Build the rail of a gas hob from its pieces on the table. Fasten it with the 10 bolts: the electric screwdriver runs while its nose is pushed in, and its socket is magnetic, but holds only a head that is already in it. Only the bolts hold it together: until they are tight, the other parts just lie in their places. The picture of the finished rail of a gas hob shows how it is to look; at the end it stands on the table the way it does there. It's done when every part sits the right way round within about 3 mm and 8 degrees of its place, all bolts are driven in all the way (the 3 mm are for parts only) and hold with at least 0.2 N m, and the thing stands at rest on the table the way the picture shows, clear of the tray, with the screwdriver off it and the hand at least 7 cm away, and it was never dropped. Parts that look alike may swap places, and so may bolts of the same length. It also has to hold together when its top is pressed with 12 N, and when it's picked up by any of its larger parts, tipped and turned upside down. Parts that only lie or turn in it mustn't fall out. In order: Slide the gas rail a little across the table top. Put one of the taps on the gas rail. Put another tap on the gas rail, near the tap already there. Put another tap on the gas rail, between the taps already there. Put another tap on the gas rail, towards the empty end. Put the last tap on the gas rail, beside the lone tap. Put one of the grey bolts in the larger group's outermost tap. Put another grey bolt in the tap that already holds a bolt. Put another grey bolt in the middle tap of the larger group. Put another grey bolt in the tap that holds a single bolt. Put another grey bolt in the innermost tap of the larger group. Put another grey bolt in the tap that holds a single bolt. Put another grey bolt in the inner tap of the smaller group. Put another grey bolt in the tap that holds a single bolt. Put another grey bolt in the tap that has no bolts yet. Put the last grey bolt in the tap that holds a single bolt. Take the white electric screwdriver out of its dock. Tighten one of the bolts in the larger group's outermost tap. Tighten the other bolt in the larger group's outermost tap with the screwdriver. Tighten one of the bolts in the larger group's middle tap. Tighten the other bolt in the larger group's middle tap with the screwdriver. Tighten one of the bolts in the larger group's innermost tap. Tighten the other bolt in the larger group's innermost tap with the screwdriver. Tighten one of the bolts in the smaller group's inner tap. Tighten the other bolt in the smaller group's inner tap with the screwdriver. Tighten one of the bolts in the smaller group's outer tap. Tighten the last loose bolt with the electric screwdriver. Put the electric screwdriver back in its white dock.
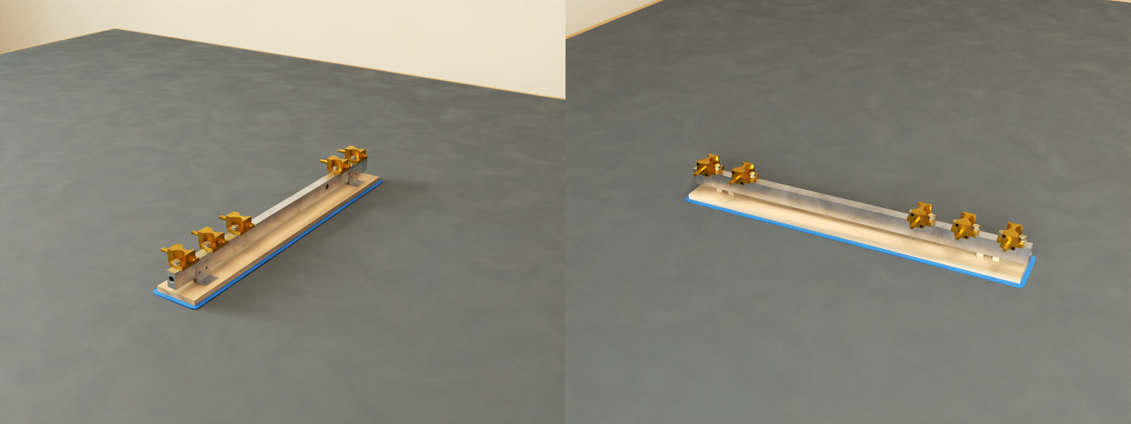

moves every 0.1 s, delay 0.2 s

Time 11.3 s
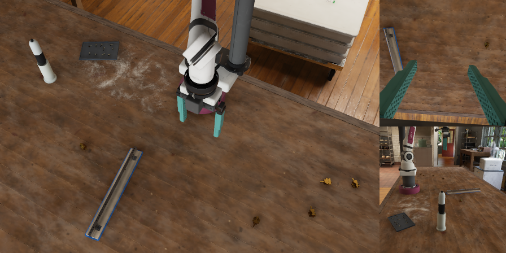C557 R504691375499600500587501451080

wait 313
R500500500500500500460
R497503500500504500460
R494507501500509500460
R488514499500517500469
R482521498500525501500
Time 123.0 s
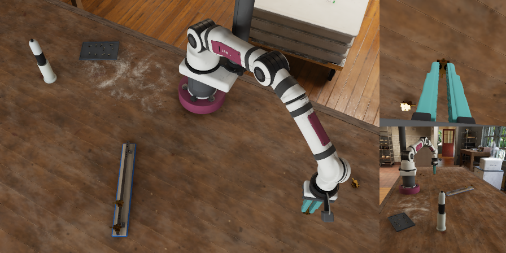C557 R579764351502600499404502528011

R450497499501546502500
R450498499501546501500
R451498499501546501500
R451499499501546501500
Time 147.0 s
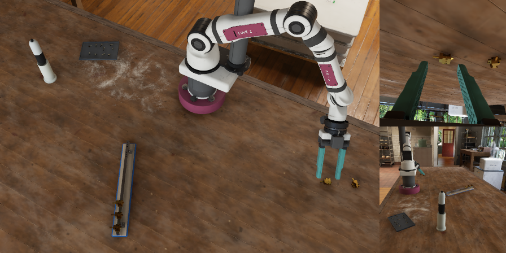C557 R603768378495576436600501493046

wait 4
R500501500
R500502499
R500504498
R500506498
R499508497500501500500
R499507497
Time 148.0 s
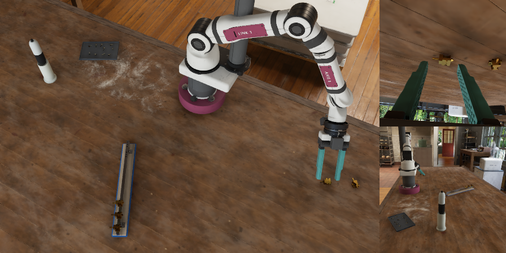C557 R603769377495576436600501493046

R499505497
R500503498
R500502499
hold
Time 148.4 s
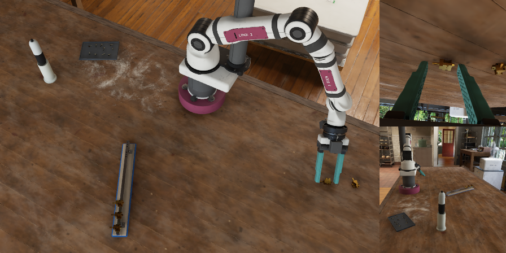C557 R603772376494576436600501492046

hold
R500500500500500500460
R500500500500500500460
R500500500500500500460
R500500500500500500466
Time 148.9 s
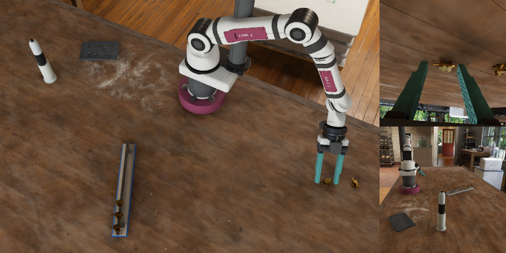C557 R603772376494576436600501492039

hold
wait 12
R500498500
R500496500
R499492500501501500500
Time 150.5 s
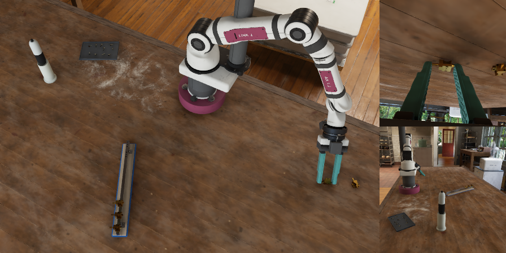C557 R603772376494576436600501492034

R497488499501502501500
R492487497503506503500
R485489497507511506500
R479492498511516507500
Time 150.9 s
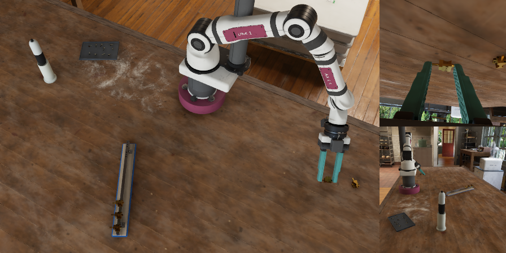C557 R601767375490578438599503488034

R474497498516519507500
R471500497520520505500
R470502496523519501500
R471502495524517497500
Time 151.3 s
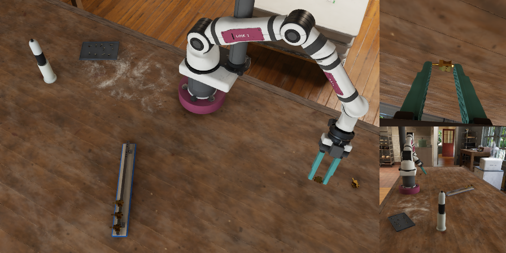C557 R590765374469588463592517464034

R472501494524516492500
R471502494523514487500
R470502494522513483500
R472503495519511480500
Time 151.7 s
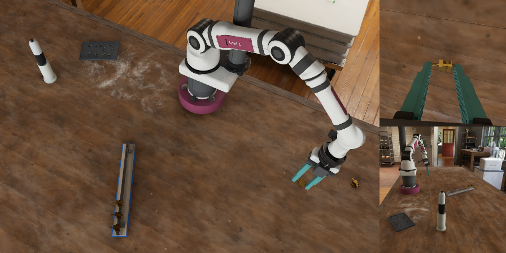C557 R577766372476597504584523451034

R474504496514510477500
R478506496509508479500
R483508497506506484500
R490510498503504490500
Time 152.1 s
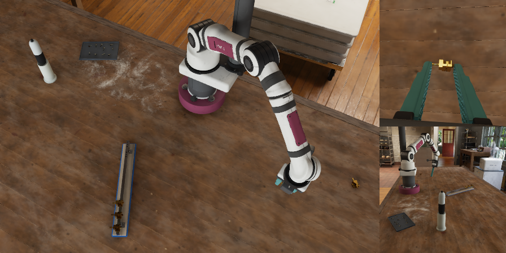C557 R565768369513595528581506441034

R496510499501502495500
R498508500
R499505500
hold
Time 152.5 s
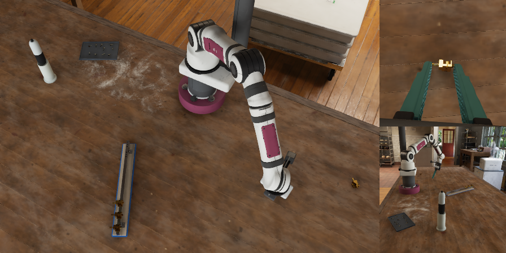C557 R563772369521593530579502439034

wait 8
R500500500500500500515
R500500500500500500512
hold
hold
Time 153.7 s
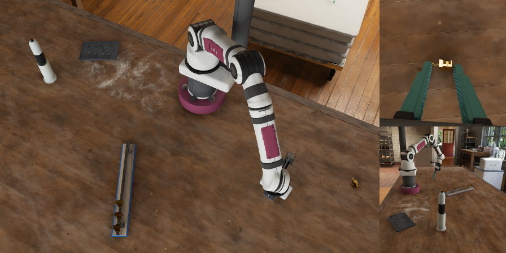C557 R563772369521593530579502439034

hold
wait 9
R500497500
R500493500
R499488500501499502500
